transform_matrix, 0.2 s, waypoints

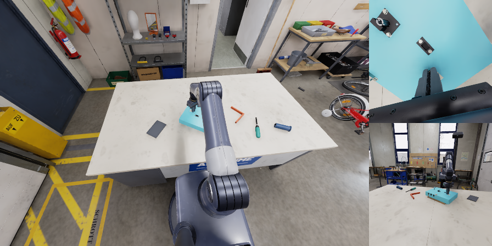R 686 2 81, -1 0 -100, -53 85 1, 5. Base. Head -6 54. Camera 15 146 843, 58 -6 -81, -10 -99 0
matrix: -0.849 -0.528 -0.006 0.686 -0.528 0.849 0.005 0.002 0.003 0.007 -1.000 0.081; gripper: 0.005
base: 0.000 0.000 0.000
head: -0.103 0.941

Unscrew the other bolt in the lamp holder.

matrix: -0.547 -0.837 -0.005 0.686 -0.837 0.547 0.002 0.002 0.001 0.005 -1.000 0.081; gripper: 0.000
